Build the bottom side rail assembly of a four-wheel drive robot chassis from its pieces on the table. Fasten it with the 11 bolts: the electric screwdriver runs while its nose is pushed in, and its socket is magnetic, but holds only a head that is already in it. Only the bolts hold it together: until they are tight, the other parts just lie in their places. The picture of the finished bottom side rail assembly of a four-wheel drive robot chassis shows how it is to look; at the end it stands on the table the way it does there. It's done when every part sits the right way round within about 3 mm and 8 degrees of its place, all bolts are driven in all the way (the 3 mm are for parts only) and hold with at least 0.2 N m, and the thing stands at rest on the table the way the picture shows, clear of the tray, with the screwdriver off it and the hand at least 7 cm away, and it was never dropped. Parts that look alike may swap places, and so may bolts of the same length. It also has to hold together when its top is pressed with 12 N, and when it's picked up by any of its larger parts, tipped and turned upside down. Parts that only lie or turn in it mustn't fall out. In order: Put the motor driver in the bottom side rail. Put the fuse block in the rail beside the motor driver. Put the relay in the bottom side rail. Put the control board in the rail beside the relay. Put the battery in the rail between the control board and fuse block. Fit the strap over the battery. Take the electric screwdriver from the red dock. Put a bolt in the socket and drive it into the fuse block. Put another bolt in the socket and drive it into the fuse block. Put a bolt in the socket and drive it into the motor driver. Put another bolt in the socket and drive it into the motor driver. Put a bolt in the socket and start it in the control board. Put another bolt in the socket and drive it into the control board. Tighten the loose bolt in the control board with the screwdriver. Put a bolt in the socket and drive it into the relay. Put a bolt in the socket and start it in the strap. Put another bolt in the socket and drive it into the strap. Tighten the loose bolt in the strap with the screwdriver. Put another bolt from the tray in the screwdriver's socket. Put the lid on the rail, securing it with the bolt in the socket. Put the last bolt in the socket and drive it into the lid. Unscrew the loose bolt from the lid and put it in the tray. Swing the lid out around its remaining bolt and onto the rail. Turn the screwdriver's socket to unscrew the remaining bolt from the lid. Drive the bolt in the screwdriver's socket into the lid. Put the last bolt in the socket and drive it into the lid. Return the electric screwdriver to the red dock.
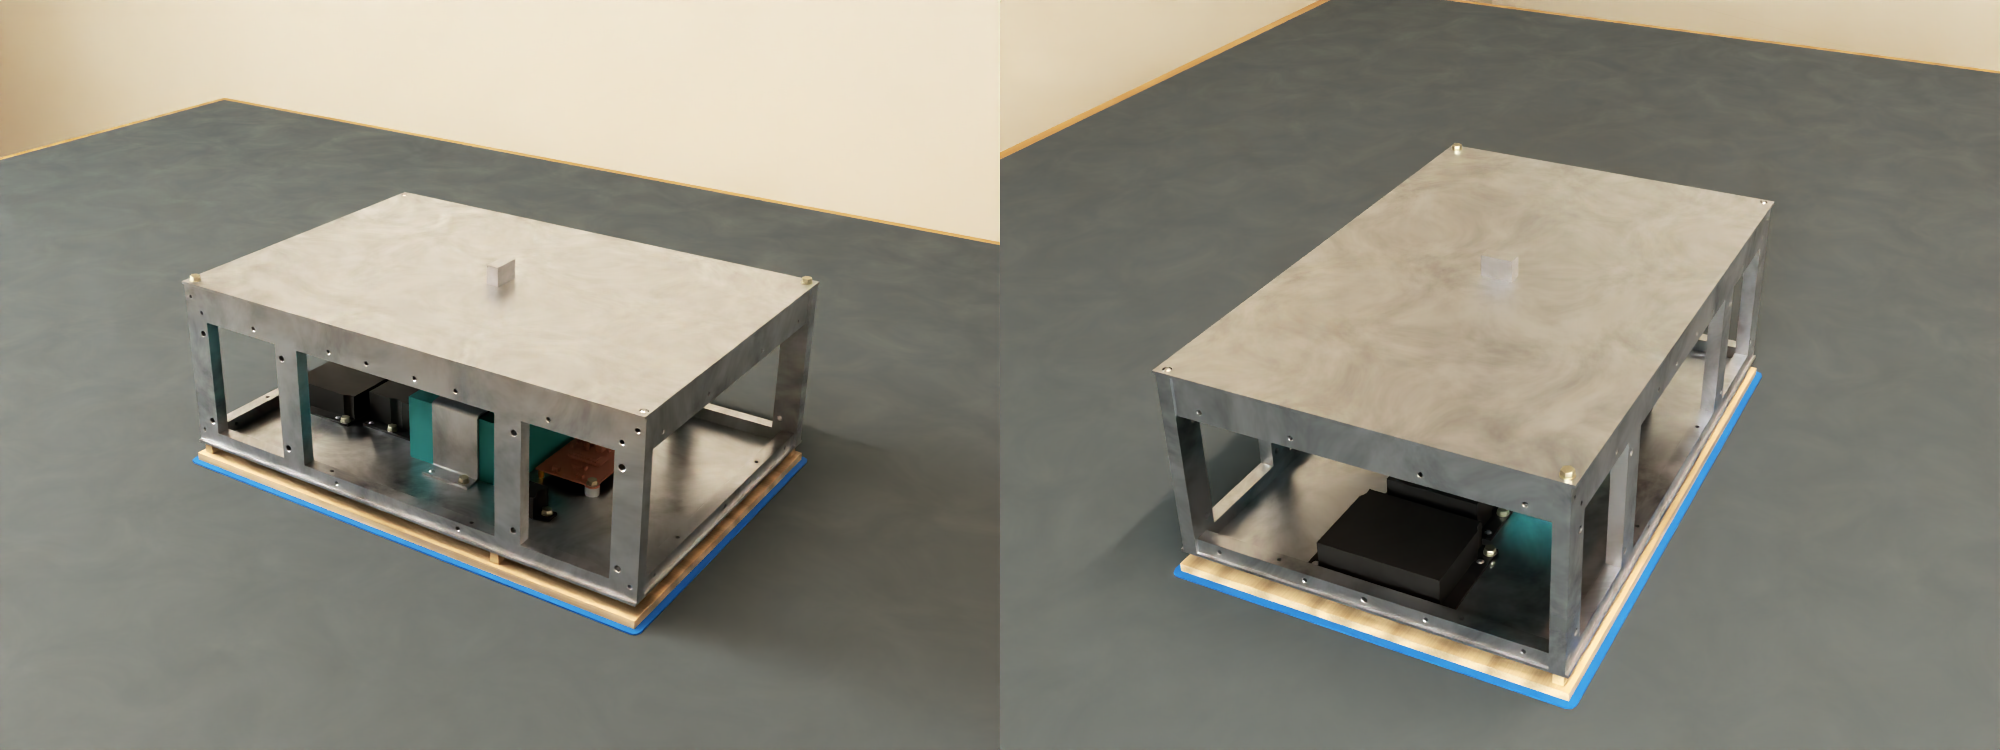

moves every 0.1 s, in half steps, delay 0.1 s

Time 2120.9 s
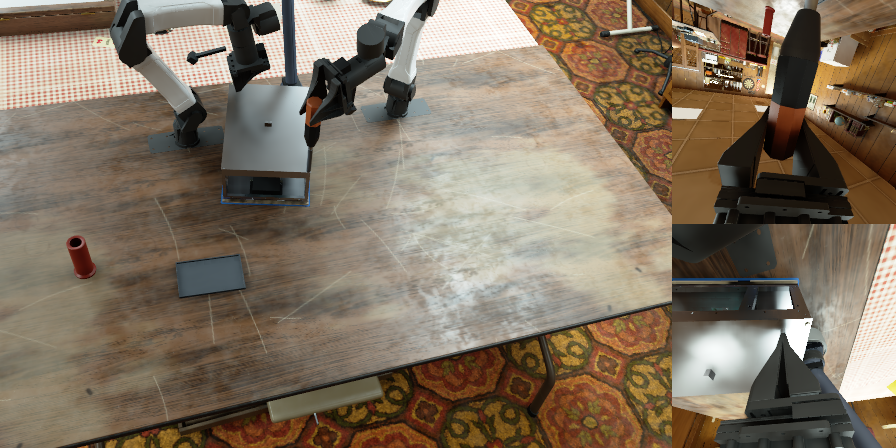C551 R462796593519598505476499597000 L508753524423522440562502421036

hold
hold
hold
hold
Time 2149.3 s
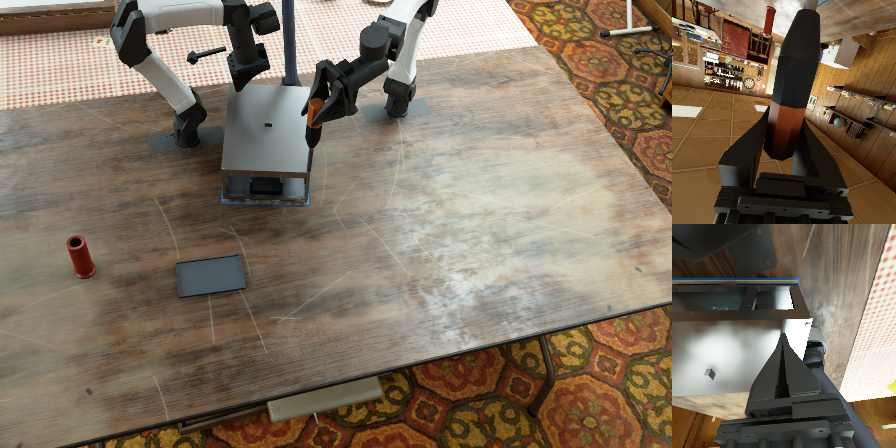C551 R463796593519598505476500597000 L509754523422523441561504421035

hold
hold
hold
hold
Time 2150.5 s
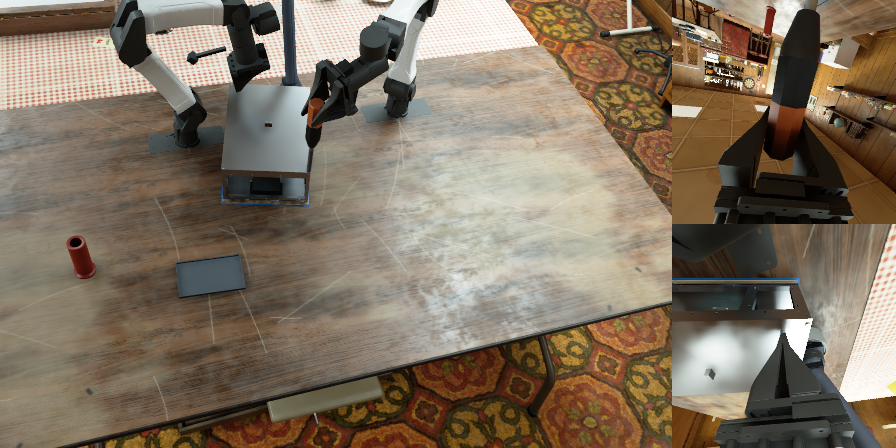C551 R463796593519598505476500597000 L509754523422523441561504421035

L609462394468426488500
L609464396470426489500
L608468398473426491500
L608470398477424493500
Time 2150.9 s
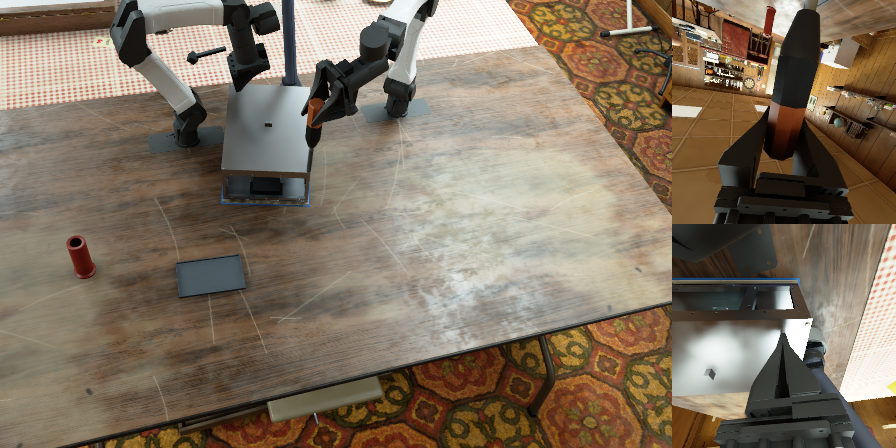C551 R463796593519598505476500597000 L509754523422522441561504421035

L607472399480424495500
L606476401482424495500
L605476403
L605476403482426495500
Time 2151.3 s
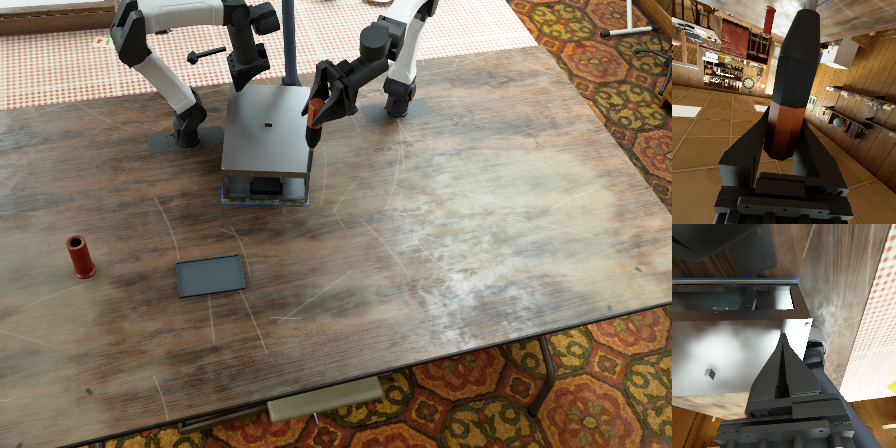C551 R463796593519598505476500597000 L509754523423523441562505421035

hold
hold
hold
hold
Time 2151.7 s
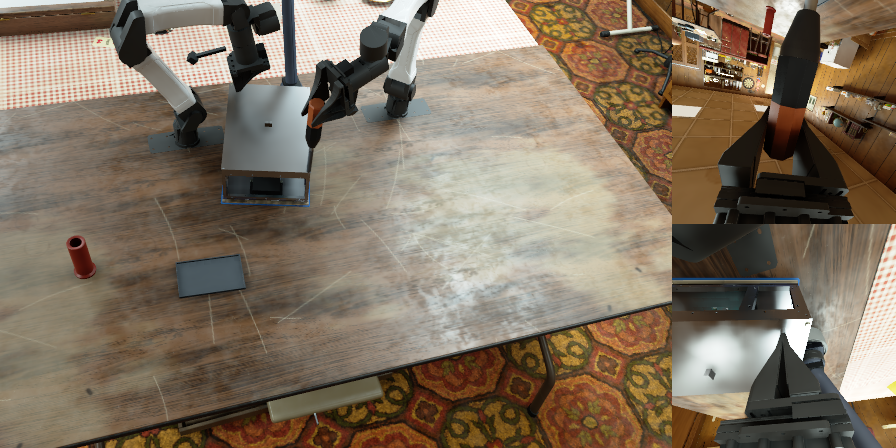C551 R463796593519598505476500597000 L509754523423523441562505421035

hold
hold
hold
hold
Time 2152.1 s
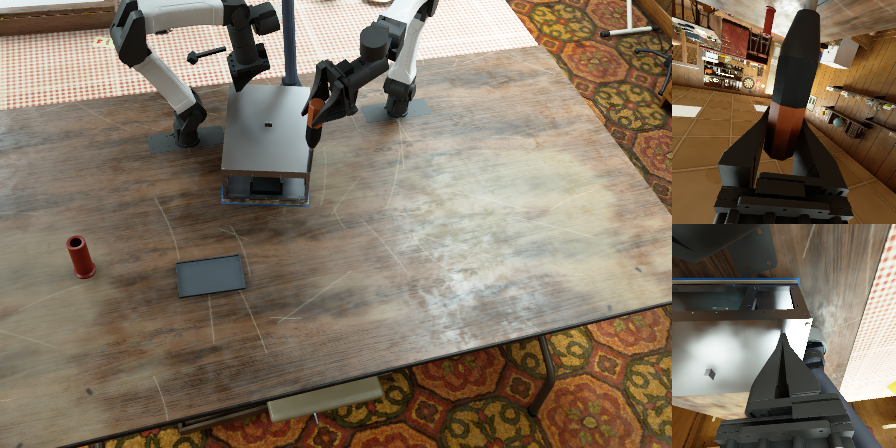C551 R463796593519598505476500597000 L509754523423523441562505421035

hold
hold
hold
hold
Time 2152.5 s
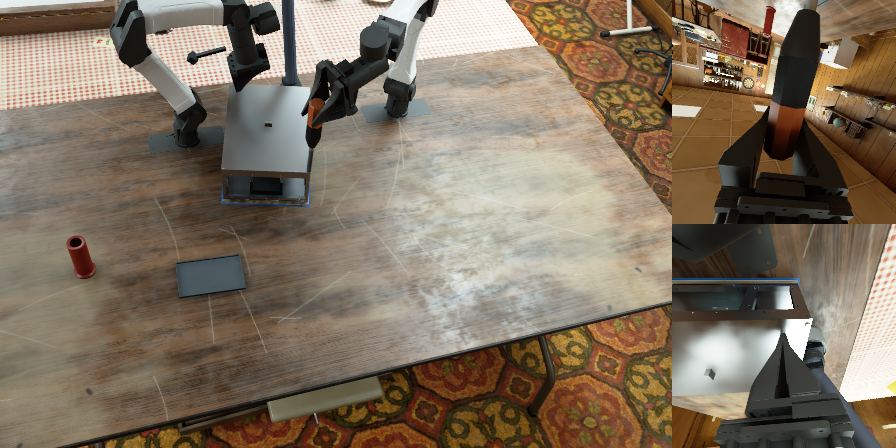C551 R463796593519598505476500597000 L509754523423523441562505421035

hold
hold
hold
hold
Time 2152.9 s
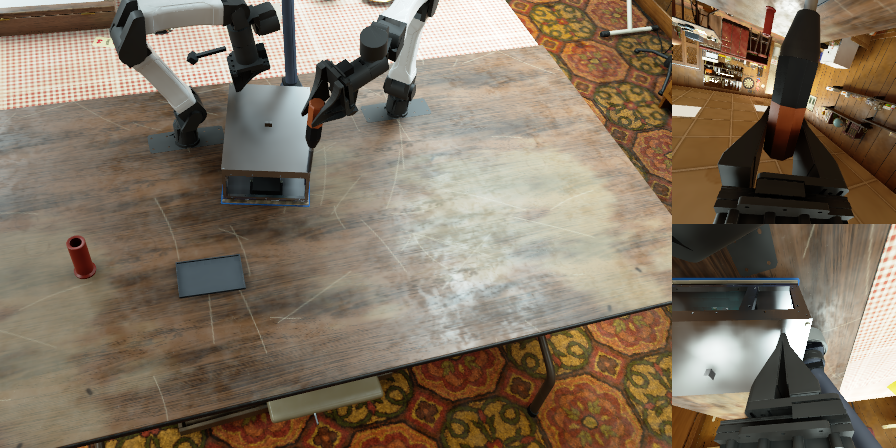C551 R463796593519598505476500597000 L509754523423523441562505421035

hold
hold
hold
hold
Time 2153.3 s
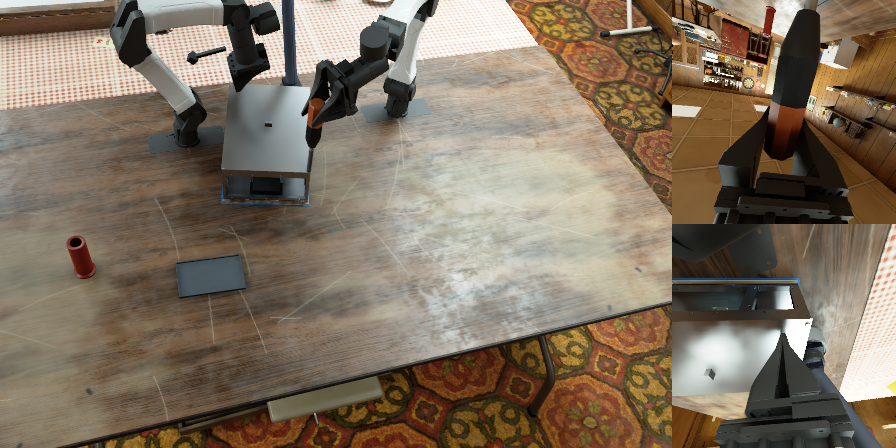C551 R463796593519598505476500597000 L509754523423523441562505421035

hold
hold
hold
hold
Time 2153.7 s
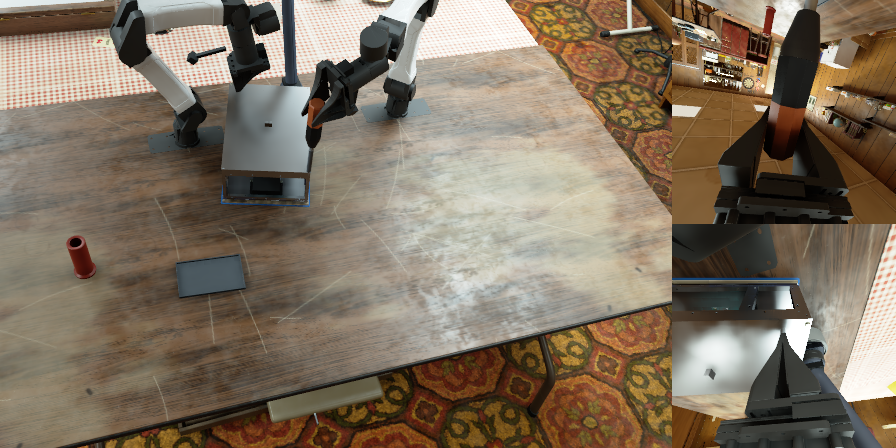C551 R463796593519598505476500597000 L509754523423523441562505421035

hold
hold
hold
hold
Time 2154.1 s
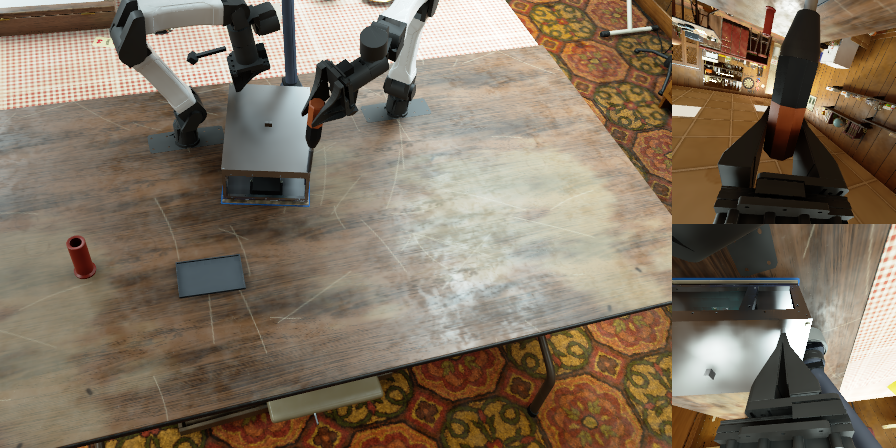C551 R463796593519598505476500597000 L509754523423523441562505421035

hold
hold
hold
hold
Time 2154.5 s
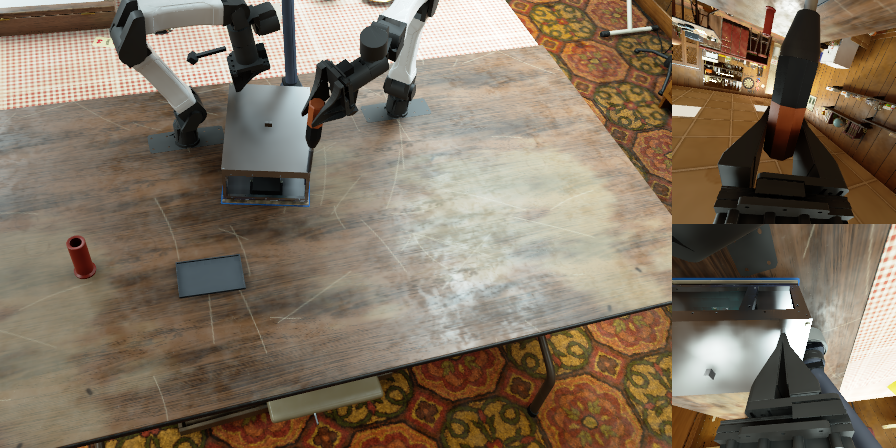C551 R463796593519598505476500597000 L509754523423523441562505421035

hold
hold
hold
hold
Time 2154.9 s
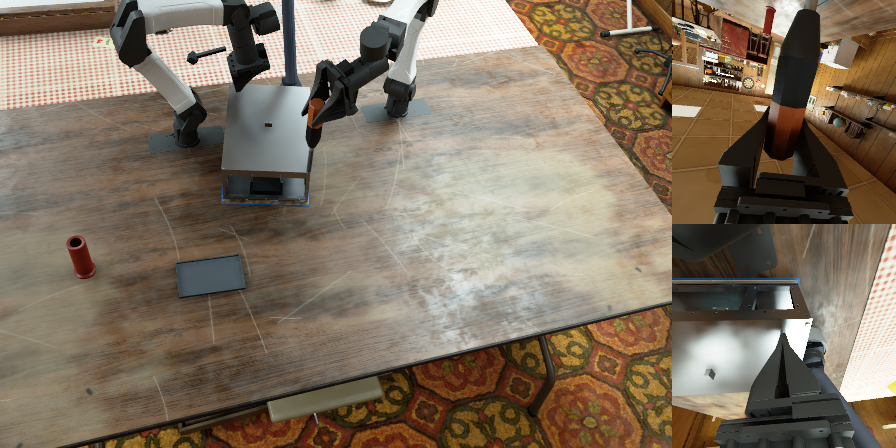C551 R463796593519598505476500597000 L509754523423523441562505421035

hold
hold
hold
hold
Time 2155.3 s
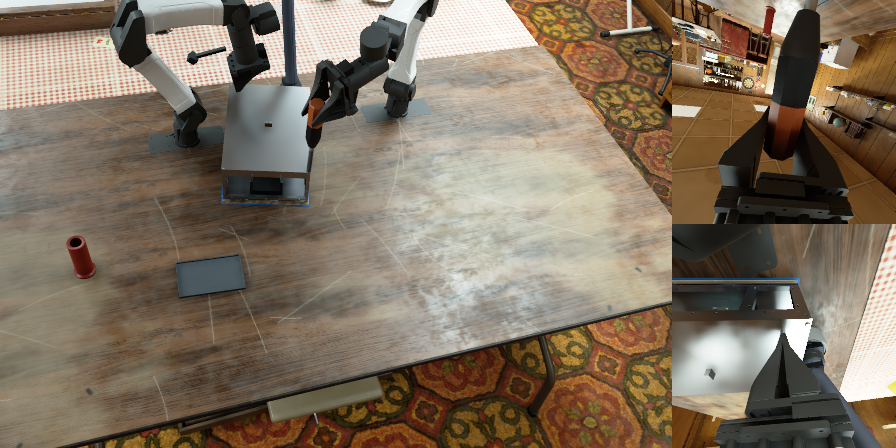C551 R463796593519598505476500597000 L509754523423523441562505421035

hold
hold
L605476403484426496500
L604480405486424497500
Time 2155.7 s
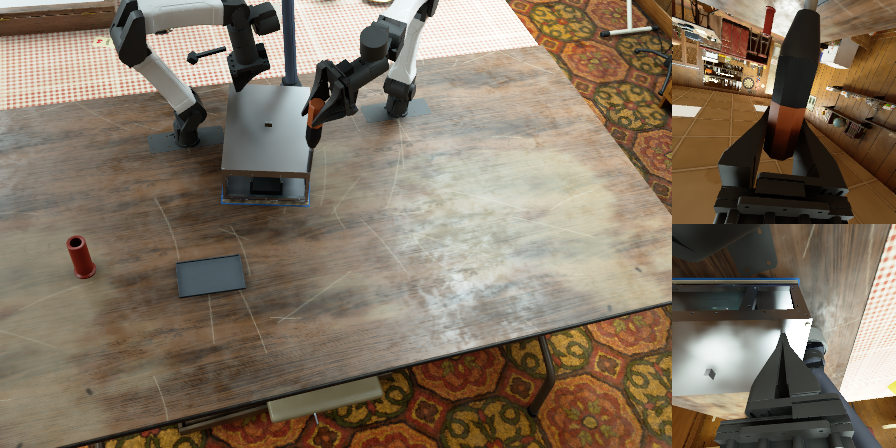C551 R463796593519598505476500597000 L509754523423523441562505421035

L604482405489424499500
L603484406493422501500
L603486406495422502500
L604488409498422504500
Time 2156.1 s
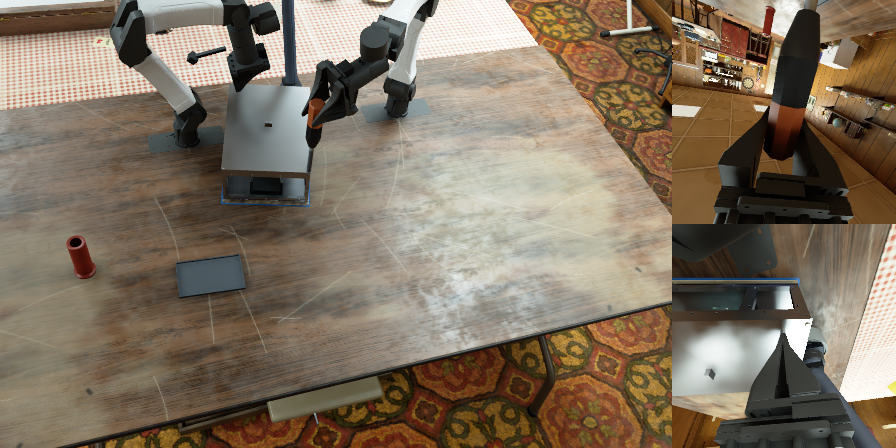C551 R463796593519598505476500597000 L509754523423523441562505422035

L606490410500420504500
hold
hold
hold
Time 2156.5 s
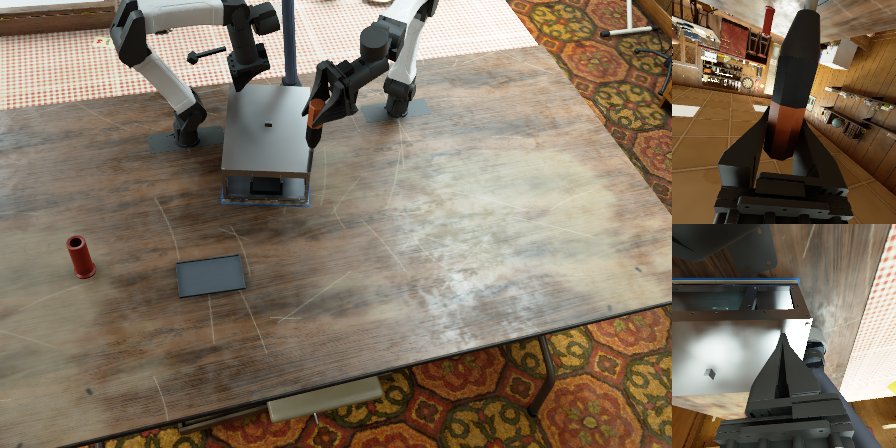C551 R463796593519598505476500597000 L510754523423523440562505422036

hold
hold
hold
hold
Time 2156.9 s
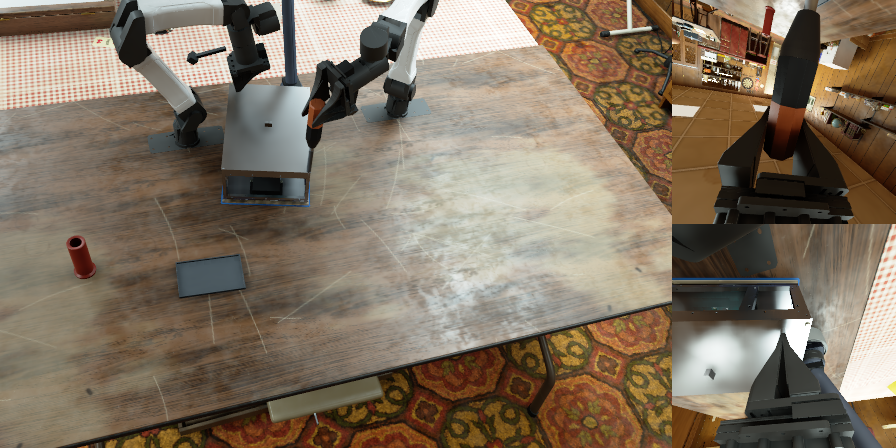C551 R463796593519598505476500597000 L510754523423523440562505422036

hold
hold
hold
hold
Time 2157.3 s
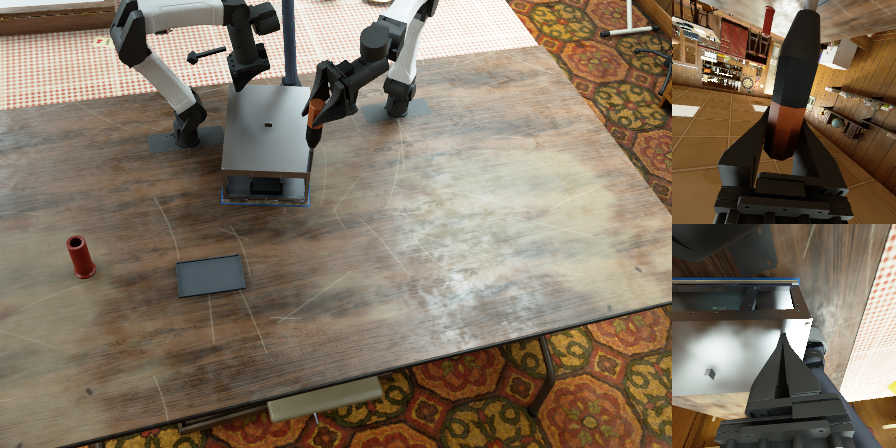C551 R463796593519598505476500597000 L510754523423523440562506422036

hold
hold
hold
hold
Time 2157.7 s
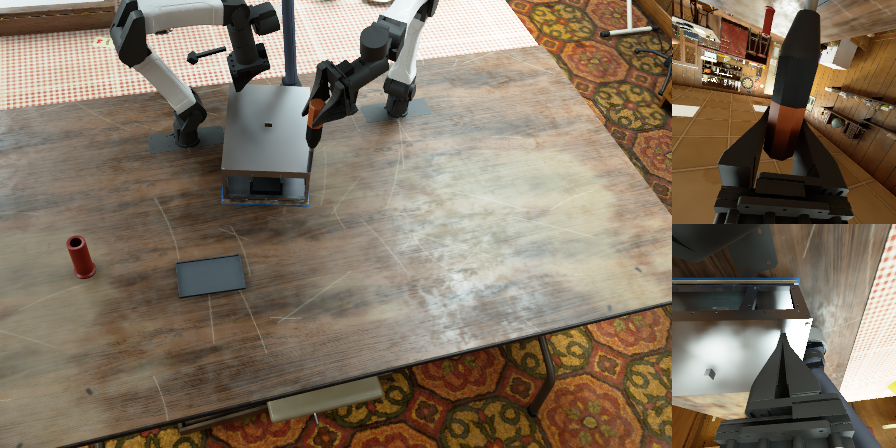C551 R463796593519598505476500597000 L510754523423523440562506422036

hold
hold
hold
hold
